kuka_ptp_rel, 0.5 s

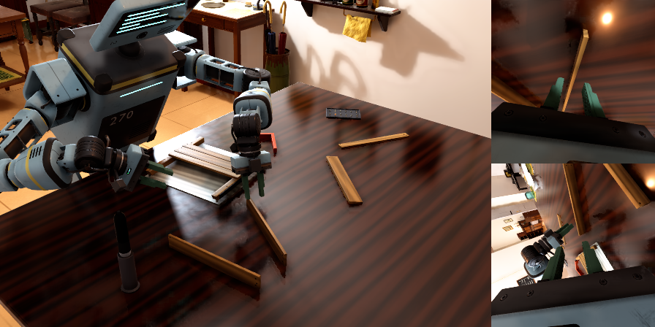R joints 78 66 -40 117 100 -49 -113, 531 -212 210, 43 75 -50, -25 -44 -86, 33. L joints 116 15 -88 74 -104 74 -148, 640 30 89, 27 -15 -95, 48 88 0, 34. Torso joints 352. Base. Camera 1466 -919 920, -58 64 -50, 74 67 0

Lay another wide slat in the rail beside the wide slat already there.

L: PTP_REL {A1 -3.43, A2 -2.66, A3 -1.41, A4 -5.76, A5 -1.76, A6 -3.91, A7 -2.31}
